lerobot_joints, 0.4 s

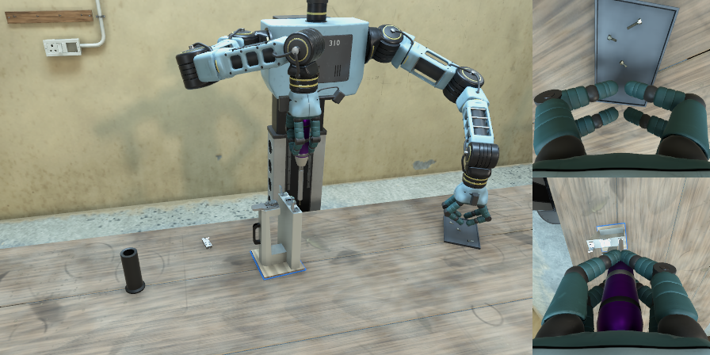R joints 89 38 -74 88 89 -104 49, 520 -178 346, 0 2 -100, 100 0 0, 0, tips 20 -6 129, 19 5 131, -19 10 129, -19 -11 130. L joints 53 52 -76 79 -109 72 91, 489 331 46, -2 1 -100, 43 90 0, 6, tips 19 11 109, 19 -11 109, -19 -11 109, -19 11 109. Torso joints 759. Base. Camera 1327 -441 709, -87 19 -46, 22 98 0
{"right_j1.pos": 88.7, "right_j2.pos": 38.5, "right_j3.pos": -74.1, "right_j4.pos": 87.8, "right_j5.pos": 88.9, "right_j6.pos": -104.3, "right_j7.pos": 49.0, "right_grip.pos": 0, "right_thumb_x.pos": 19.7, "right_thumb_y.pos": -6.3, "right_thumb_z.pos": 129.3, "right_index_x.pos": 18.6, "right_index_y.pos": 5.0, "right_index_z.pos": 130.7, "right_middle_x.pos": -18.6, "right_middle_y.pos": 9.6, "right_middle_z.pos": 129.1, "right_ring_x.pos": -18.6, "right_ring_y.pos": -10.9, "right_ring_z.pos": 130.1, "left_j1.pos": 53.4, "left_j2.pos": 51.9, "left_j3.pos": -76.5, "left_j4.pos": 78.6, "left_j5.pos": -108.8, "left_j6.pos": 71.7, "left_j7.pos": 91.4, "left_grip.pos": 5, "left_thumb_x.pos": 18.6, "left_thumb_y.pos": 10.9, "left_thumb_z.pos": 109.2, "left_index_x.pos": 18.6, "left_index_y.pos": -10.9, "left_index_z.pos": 109.2, "left_middle_x.pos": -18.6, "left_middle_y.pos": -10.9, "left_middle_z.pos": 109.2, "left_ring_x.pos": -18.6, "left_ring_y.pos": 10.7, "left_ring_z.pos": 109.3, "t1.pos": 758.5, "forward.pos": 0.0, "left.pos": 0.0, "turn_left.pos": 0.0}

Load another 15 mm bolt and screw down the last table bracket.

{"right_j1.pos": 88.8, "right_j2.pos": 38.5, "right_j3.pos": -74.0, "right_j4.pos": 87.8, "right_j5.pos": 88.9, "right_j6.pos": -104.4, "right_j7.pos": 49.0, "right_grip.pos": 0, "right_thumb_x.pos": 18.8, "right_thumb_y.pos": 1.4, "right_thumb_z.pos": 125.9, "right_index_x.pos": 18.6, "right_index_y.pos": -10.2, "right_index_z.pos": 122.6, "right_middle_x.pos": -18.6, "right_middle_y.pos": -2.4, "right_middle_z.pos": 124.5, "right_ring_x.pos": -18.6, "right_ring_y.pos": 3.0, "right_ring_z.pos": 124.2, "left_j1.pos": 51.2, "left_j2.pos": 50.4, "left_j3.pos": -75.7, "left_j4.pos": 74.3, "left_j5.pos": -109.1, "left_j6.pos": 69.5, "left_j7.pos": 101.4, "left_grip.pos": 6, "left_thumb_x.pos": 18.6, "left_thumb_y.pos": 10.9, "left_thumb_z.pos": 109.2, "left_index_x.pos": 18.6, "left_index_y.pos": -10.6, "left_index_z.pos": 109.1, "left_middle_x.pos": -18.6, "left_middle_y.pos": -10.7, "left_middle_z.pos": 109.3, "left_ring_x.pos": -18.6, "left_ring_y.pos": 10.5, "left_ring_z.pos": 109.2, "t1.pos": 758.7, "forward.pos": 0.0, "left.pos": 0.0, "turn_left.pos": 0.0}
